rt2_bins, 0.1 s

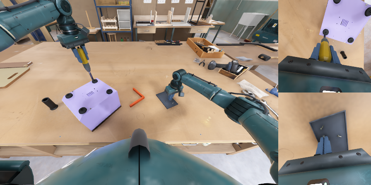R 558 -231 15, 1 1 -100, -36 93 1, 2. L 585 300 308, 0 0 -100, -83 56 0, 29. Base. Head 0 46. Camera 109 0 541, 69 0 -72, 0 -100 0

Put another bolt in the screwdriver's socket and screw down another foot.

0 128 128 131 128 128 128 255 128 128 129 128 128 128 255 128 128 128 128 128
